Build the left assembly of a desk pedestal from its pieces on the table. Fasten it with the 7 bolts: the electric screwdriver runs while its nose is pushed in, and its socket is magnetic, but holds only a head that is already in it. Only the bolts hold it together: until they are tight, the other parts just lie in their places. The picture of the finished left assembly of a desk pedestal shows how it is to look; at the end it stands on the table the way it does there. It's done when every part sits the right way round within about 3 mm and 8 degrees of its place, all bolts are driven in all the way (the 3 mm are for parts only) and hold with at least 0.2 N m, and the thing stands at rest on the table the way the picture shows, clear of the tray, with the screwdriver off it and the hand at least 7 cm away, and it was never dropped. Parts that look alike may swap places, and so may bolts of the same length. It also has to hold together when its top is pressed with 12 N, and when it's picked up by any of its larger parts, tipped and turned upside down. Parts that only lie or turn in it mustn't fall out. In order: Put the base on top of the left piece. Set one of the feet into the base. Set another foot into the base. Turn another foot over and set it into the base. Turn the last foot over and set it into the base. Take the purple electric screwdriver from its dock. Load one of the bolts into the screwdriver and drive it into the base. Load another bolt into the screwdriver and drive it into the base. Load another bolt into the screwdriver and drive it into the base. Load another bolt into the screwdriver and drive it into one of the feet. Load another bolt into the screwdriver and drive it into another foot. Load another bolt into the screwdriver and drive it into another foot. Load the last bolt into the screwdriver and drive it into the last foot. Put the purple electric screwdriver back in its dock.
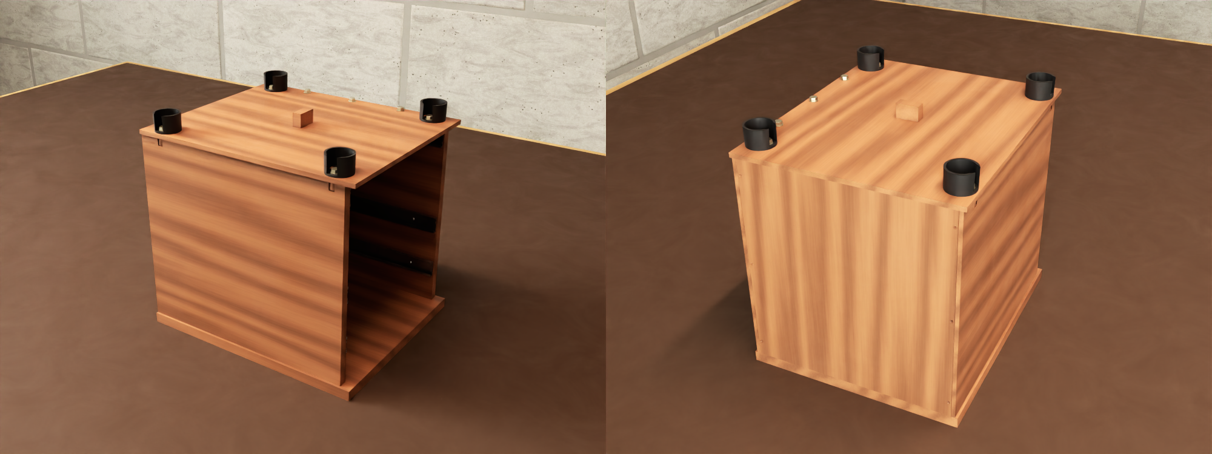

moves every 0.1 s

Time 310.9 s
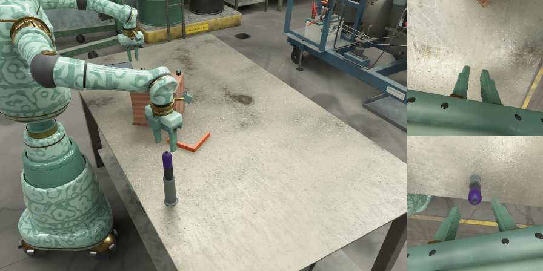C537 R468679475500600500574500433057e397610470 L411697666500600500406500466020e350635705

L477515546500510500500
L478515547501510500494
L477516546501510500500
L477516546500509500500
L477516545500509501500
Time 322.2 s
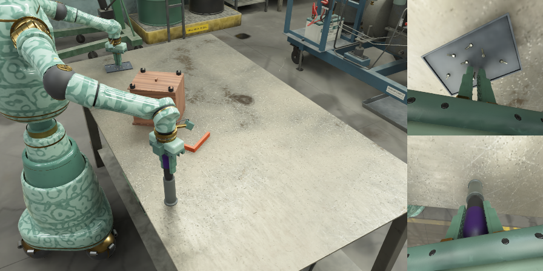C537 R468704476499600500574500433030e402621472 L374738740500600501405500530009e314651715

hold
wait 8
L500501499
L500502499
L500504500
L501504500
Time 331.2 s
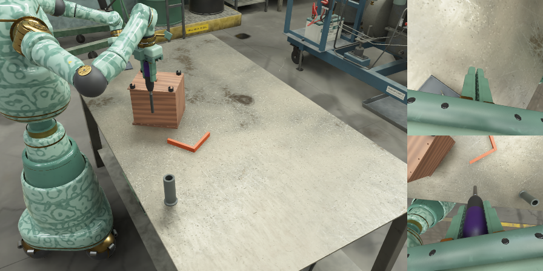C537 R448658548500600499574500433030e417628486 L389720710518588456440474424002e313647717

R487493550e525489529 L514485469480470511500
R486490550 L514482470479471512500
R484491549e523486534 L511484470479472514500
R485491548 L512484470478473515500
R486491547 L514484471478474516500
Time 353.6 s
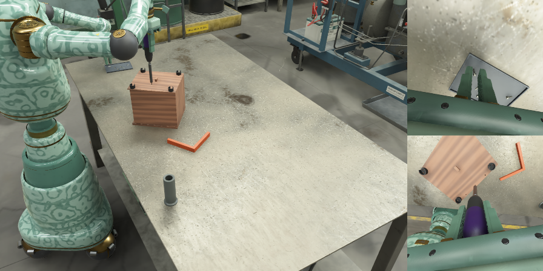C537 R444650590499600500574501433030e435616521 L361735738501600499578500562012e297653714

R499502499 L499505499500497500500
R499502499 L500505499
R499502499 L499505500
R498502499 L499505500
R498502499 L499504500
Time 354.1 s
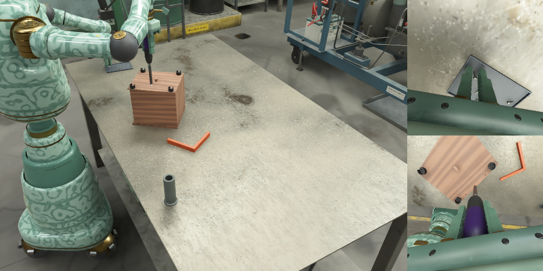C537 R443652589499600500574501433030e435617520 L360738738501600499577500564012e298654714

R499503499
R499504499
R499505500
R499504500
R499504500
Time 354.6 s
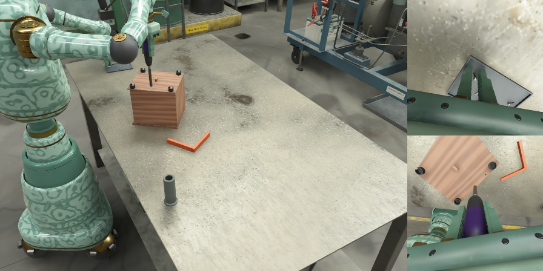C537 R443655589499600500574501433030e435618520 L360739738501600499577500564012e298655714

R499504500
R500504500
R500504500
R500504500
R500504500
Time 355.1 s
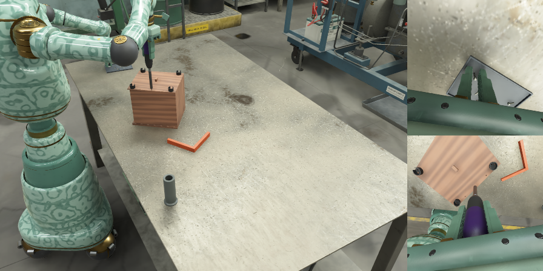C537 R443657589499600500574501433030e435620520 L360739738501600499577500564012e298655714

R500504499
R499499500
hold
R500499500
hold
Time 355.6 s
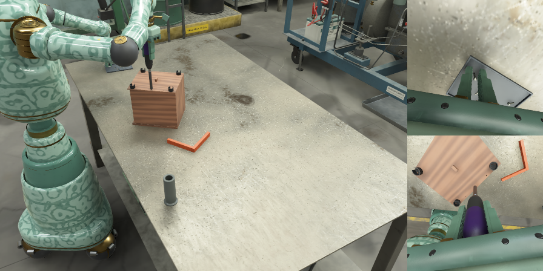C537 R443658589499600500574501433030e435620520 L360739738501600499577500564012e298655714

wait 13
R500500500
R500502500 L500500500
R500505500 L500501500500500500497
R500507500
R500506500 L500500500500500500497
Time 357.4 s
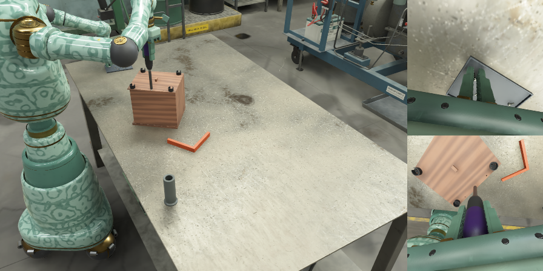C537 R443659589499600500574500433030e435621520 L360739738501600499577500564001e298655714

R500505499
hold
hold
hold
L500500500500500500496
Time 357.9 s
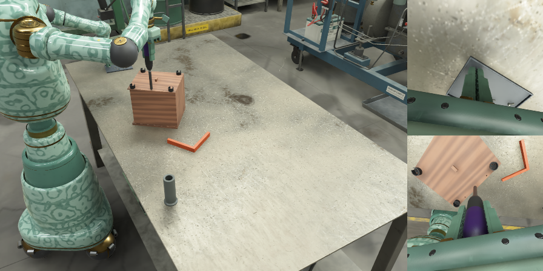C537 R443659589499600500574501433030e435621520 L360739738501600499577500564002e298655714

L501494500
L501485500499500499500
R500505499 L505479493495501498509
L512478480489502496500
L520480468485503494500
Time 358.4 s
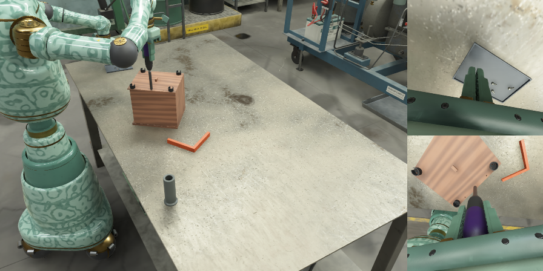C537 R443659589499600500574501433030e435621520 L364731733505599489578503563002e297652715

R500505500 L524480462483504492500
L525481458482504492500
L526481458482503492500
L527481458482503491500
L528479459483503491500
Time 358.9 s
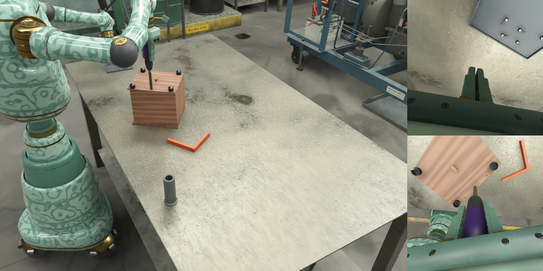C537 R443659589499600500574500433030e435621520 L377721712518590459583509556002e299653715

L528479460483503491500
L527479461483503491500
R500505499 L526479461483503490500
L527479460483503490500
L527480459483503490500
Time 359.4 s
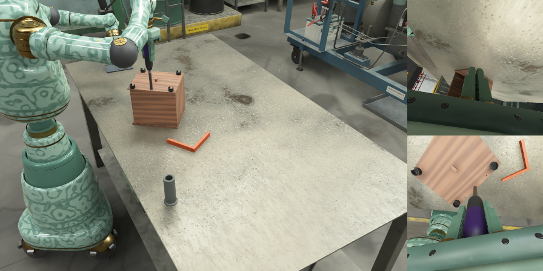C537 R443659589499600500574501433030e435622520 L391710691528570434587510548002e305657712

L527479460483502490500
L526479461483502490500
R500504500 L525479462484502490500
L525480462484502490500
L525479462483501490500
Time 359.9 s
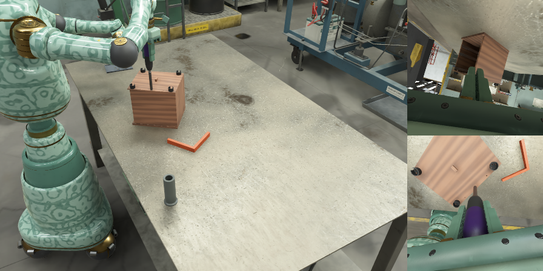C537 R443659589499600500574501433030e435622520 L404699671535542416591507542002e313665706

L525478461483501490500
R500505500 L524477461484501489500
L524477463485500489500
L522479465485500490500
L519482471487500492500
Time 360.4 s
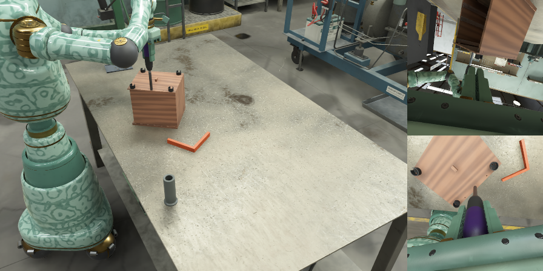C537 R443660589499600500574500433030e435622520 L416688652539510408592502539002e322674696

L514487479491500494500
L508492488495500496500
L503496495
L501499499499500500500
hold
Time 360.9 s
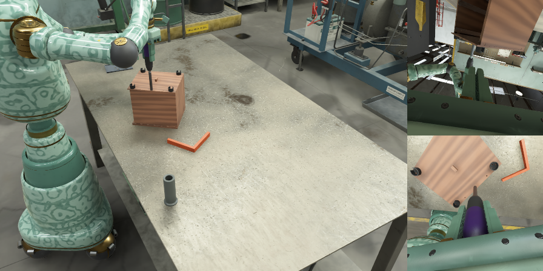C537 R443660589499600500574500433030e435622520 L419685648539502408592500539002e326676691

hold
hold
hold
R500504499
hold
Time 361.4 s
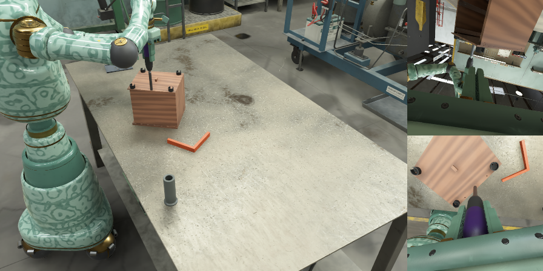C537 R443660589499600500574501433030e435622520 L419685648539502408592500539002e326676691

hold
hold
hold
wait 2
R500493500
R501465500
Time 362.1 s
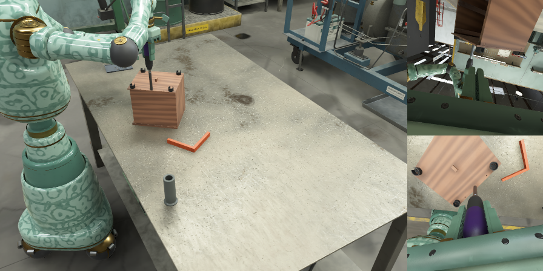C537 R443658589499600500574501433030e435621520 L419685648539502408592500539002e326676691

R500450500
R499461500
hold
hold
hold
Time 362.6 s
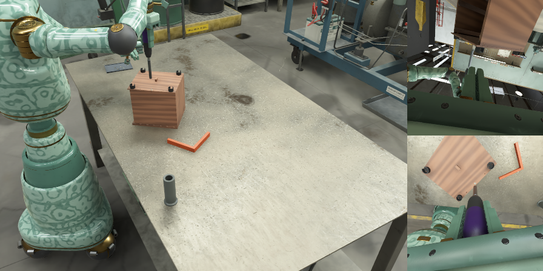C537 R443646589499600500574501433030e435611521 L420685648539502408592501539002e326676691

hold
hold
hold
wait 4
R498499502
R495498511
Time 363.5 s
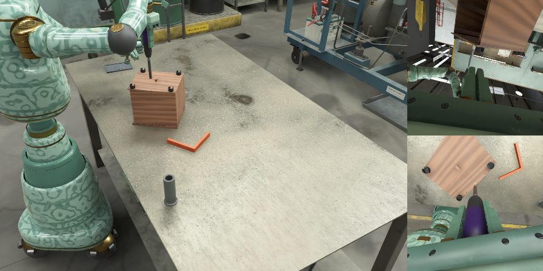C537 R443645590499600500574501433030e435611521 L420685648539502408592500539002e326676691

R491496522e504499522
R486495535
R482496545
R480496550
R479496552
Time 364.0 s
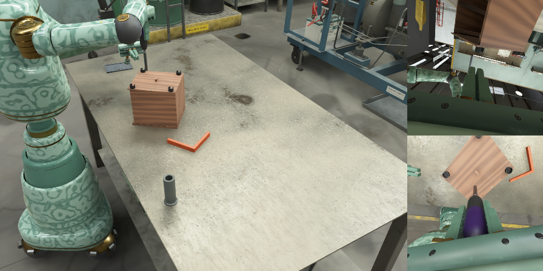C537 R436644608499600499574500433030e437608539 L420685648539502408592500539002e326676691

R479496552e495497551
R479496552 Le499503497
R480495551
R480494550
R480495548
